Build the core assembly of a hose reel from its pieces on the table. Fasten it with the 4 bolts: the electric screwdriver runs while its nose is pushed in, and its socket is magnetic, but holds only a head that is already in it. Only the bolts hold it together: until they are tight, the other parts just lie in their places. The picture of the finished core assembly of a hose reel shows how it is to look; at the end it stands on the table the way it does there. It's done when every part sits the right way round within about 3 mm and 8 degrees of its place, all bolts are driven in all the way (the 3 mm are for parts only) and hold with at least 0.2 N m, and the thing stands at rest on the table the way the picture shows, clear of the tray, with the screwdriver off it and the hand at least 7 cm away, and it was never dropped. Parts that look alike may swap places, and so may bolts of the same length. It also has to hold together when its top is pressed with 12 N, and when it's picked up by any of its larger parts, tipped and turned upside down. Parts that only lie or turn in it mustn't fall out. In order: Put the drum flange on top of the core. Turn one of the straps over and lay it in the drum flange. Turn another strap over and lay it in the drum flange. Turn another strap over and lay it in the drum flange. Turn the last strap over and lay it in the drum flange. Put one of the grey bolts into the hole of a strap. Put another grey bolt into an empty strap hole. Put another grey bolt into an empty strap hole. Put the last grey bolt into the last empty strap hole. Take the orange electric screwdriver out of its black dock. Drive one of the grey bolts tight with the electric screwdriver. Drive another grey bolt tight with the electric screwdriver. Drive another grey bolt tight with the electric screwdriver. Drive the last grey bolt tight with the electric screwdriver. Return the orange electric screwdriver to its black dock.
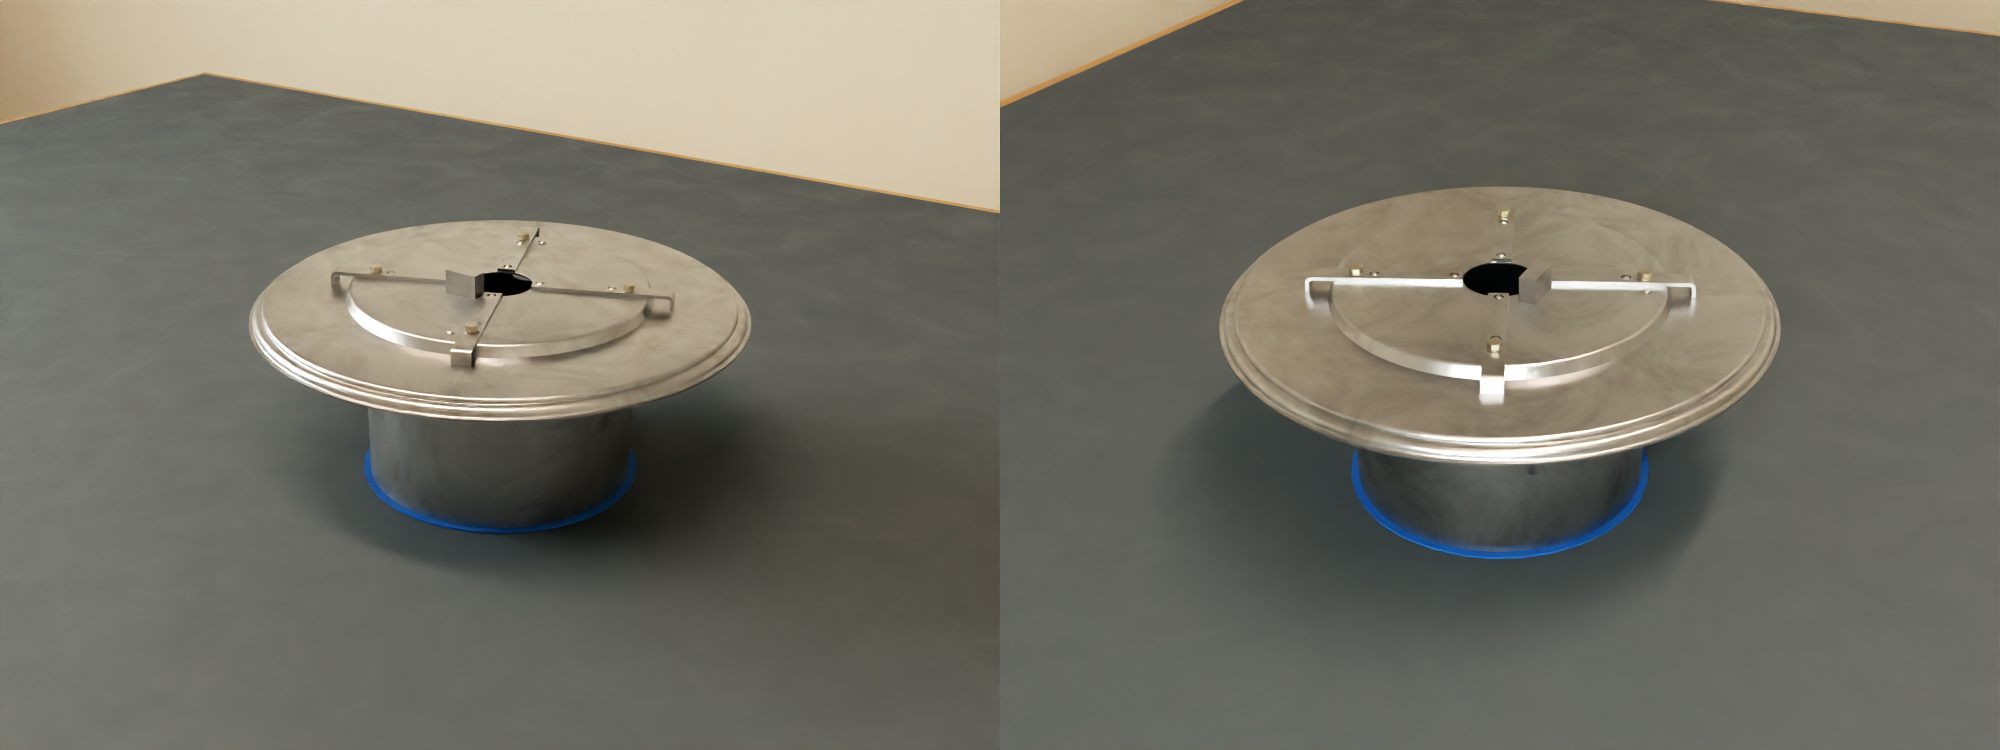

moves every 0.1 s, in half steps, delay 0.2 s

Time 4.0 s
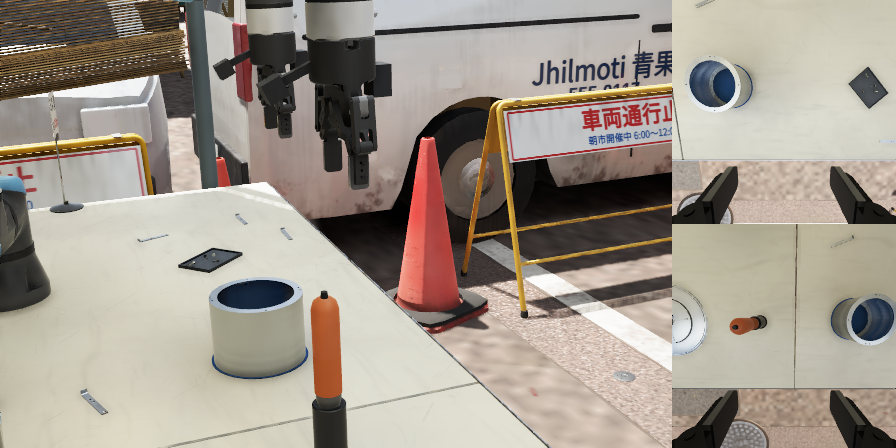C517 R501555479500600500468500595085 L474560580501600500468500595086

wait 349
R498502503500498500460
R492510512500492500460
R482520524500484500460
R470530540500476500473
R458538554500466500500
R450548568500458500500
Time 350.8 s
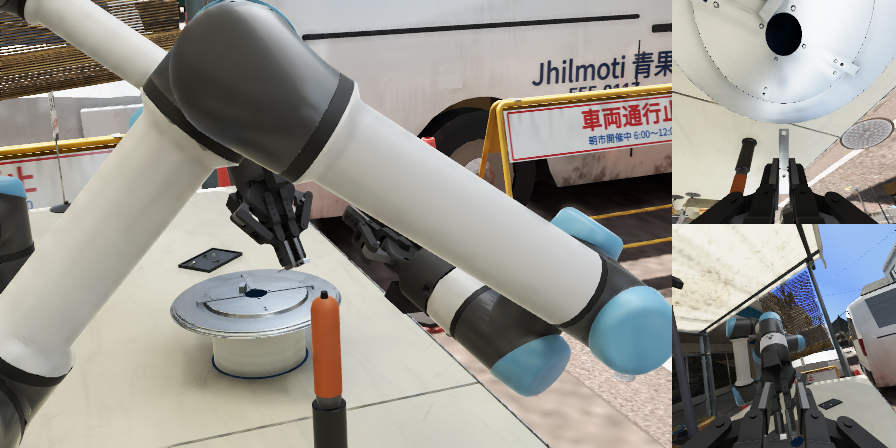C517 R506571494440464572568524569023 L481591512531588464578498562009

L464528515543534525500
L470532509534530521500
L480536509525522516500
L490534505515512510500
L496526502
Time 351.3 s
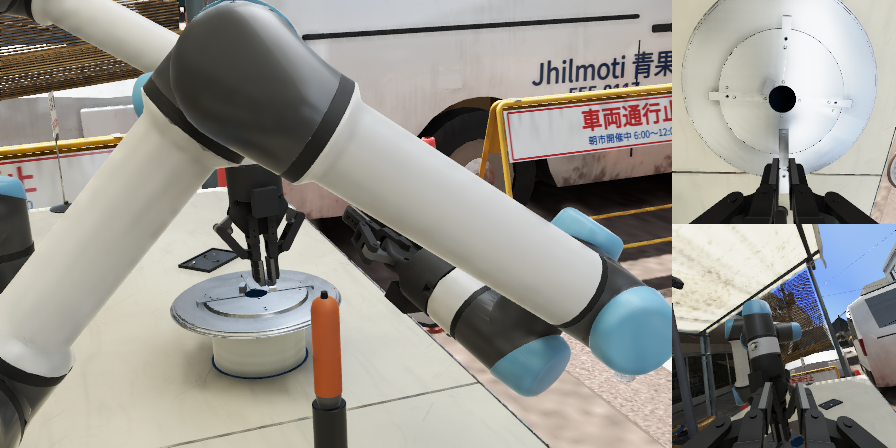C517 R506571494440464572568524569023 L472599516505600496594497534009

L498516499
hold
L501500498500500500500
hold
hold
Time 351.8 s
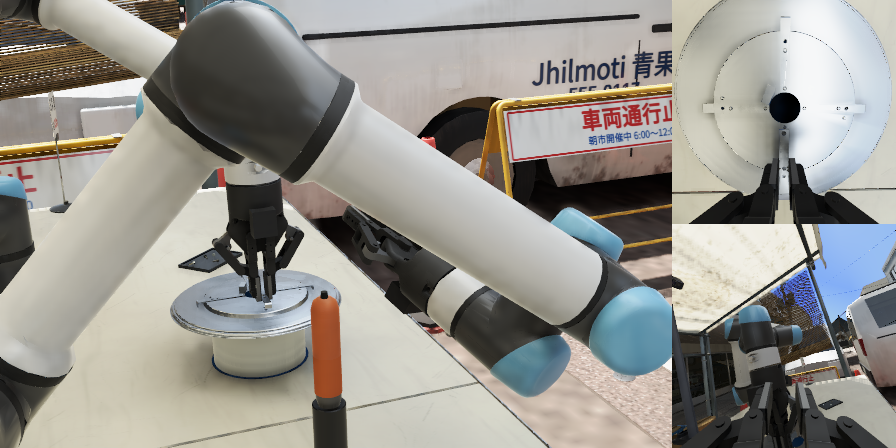C517 R506571494440464572568524569023 L471603517502600500595498531009

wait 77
L500502500
L502504501
L502504501
L500506500
L500508500499502502500
L500508500
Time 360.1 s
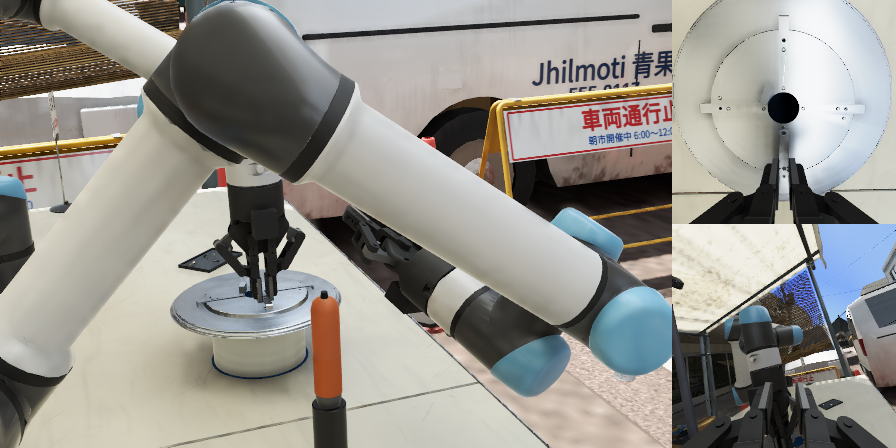C517 R506571494440464572568524569023 L471604517501600500595499531009

L500506500
L500506500
L499506502
L499506502
L500504500
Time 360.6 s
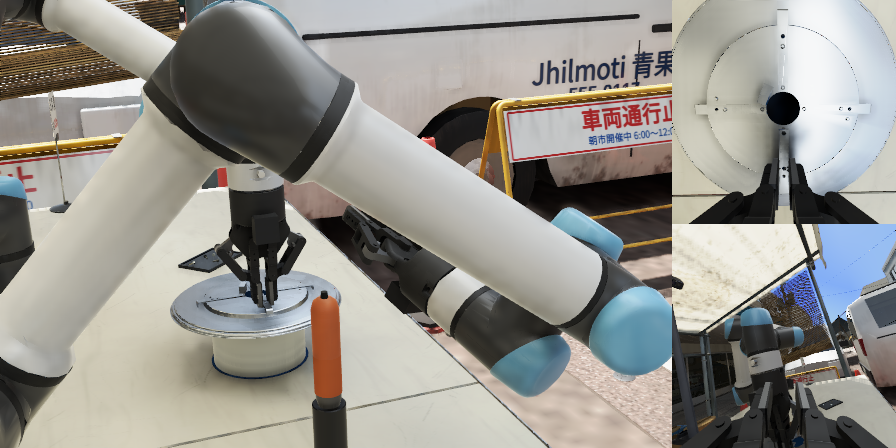C517 R506571494440464572568524569023 L471606517501600500595499530009

L500504500
L502504501
hold
L500504500
L500500500
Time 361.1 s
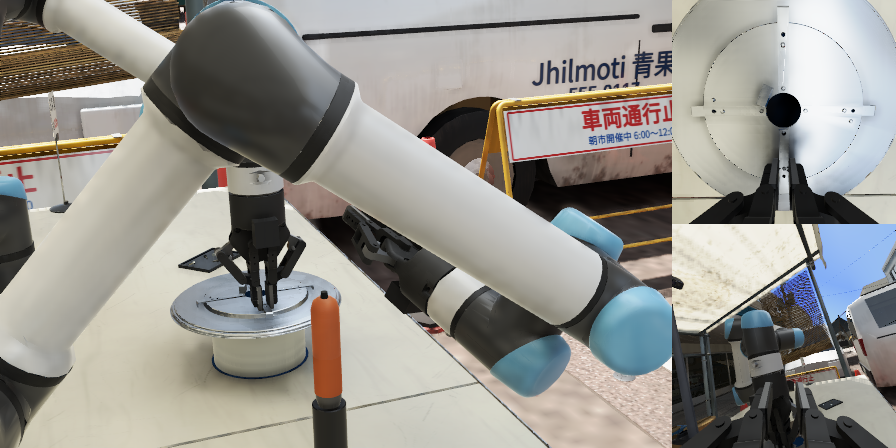C517 R506571494440464572568524569023 L471607517501600500595499530009

hold
hold
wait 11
L498500499
hold
L499500497
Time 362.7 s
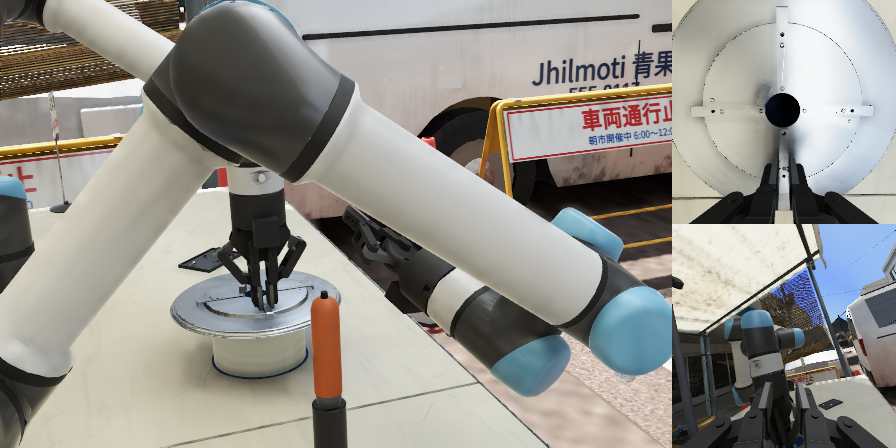C517 R506571494440464572568524569023 L471607517501600500595499530009

L499500497
hold
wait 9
L500500500500500500514
L500500500500500500510
hold
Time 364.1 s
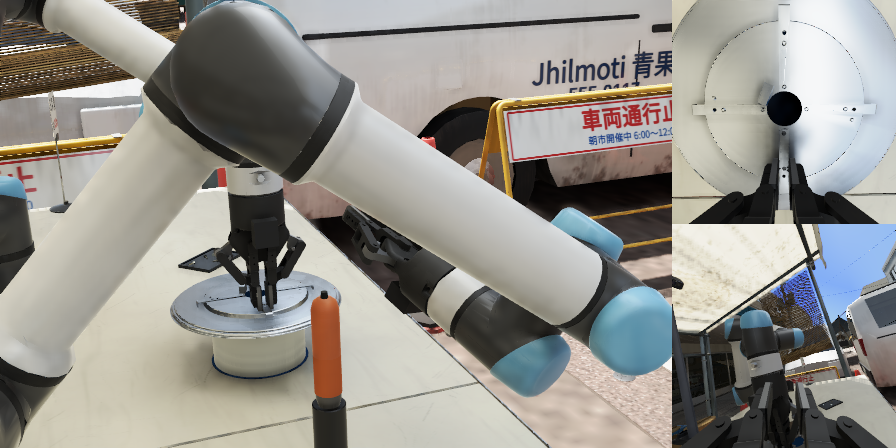C517 R506571494440464572568524569023 L471607517501600500595499530009

hold
hold
hold
hold
hold
hold
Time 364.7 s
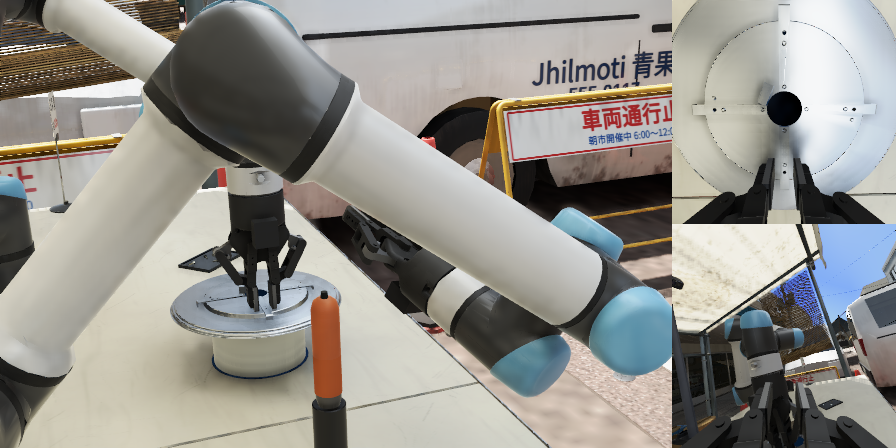C517 R506571494440464572568524569023 L471607517501600500595499530019

hold
hold
hold
hold
hold
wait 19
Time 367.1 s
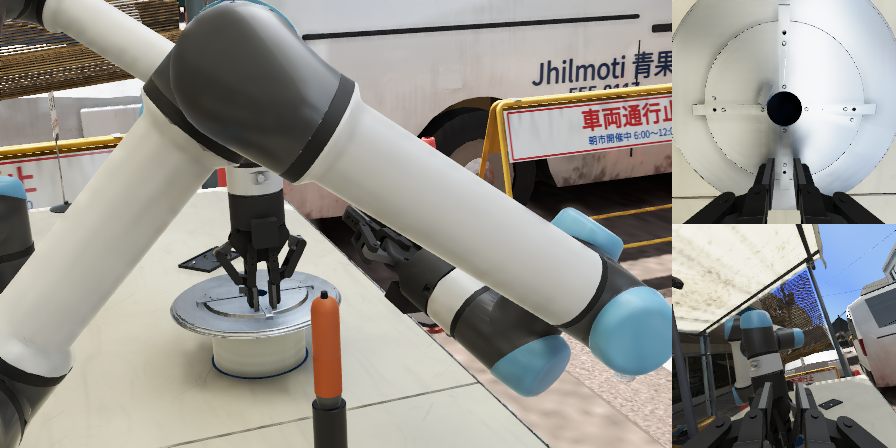C517 R506571494440464572568524569023 L471607517501600500595499530019

hold
hold
hold
hold
hold
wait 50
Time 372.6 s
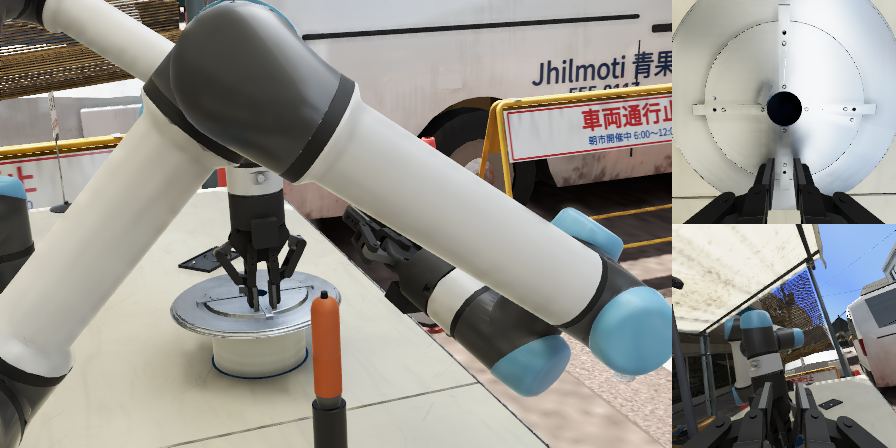C517 R506571494440464572568524569023 L471607517501600500595499530019

hold
hold
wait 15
L500494500
L500486500
L499474509500492500500
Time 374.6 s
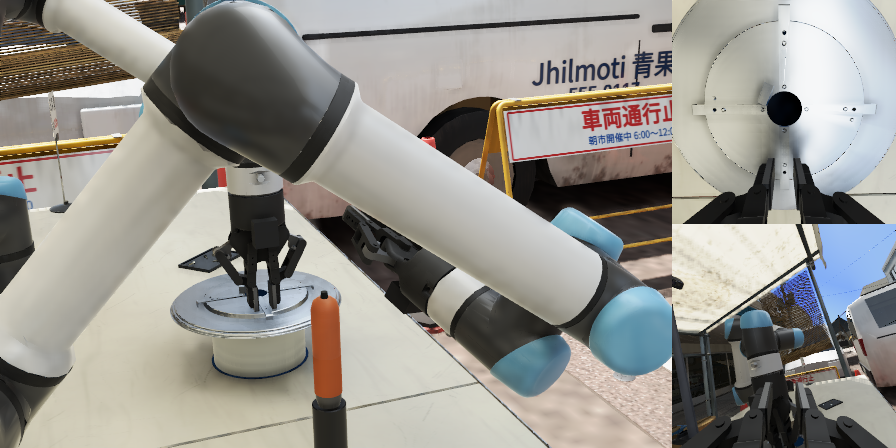C517 R506571494440464572568524569023 L471607517501600500595499530019

L499464521500482500500
L493464533500470500500
L484470544500458500491
L480478554501446503500
L480484561501438503500
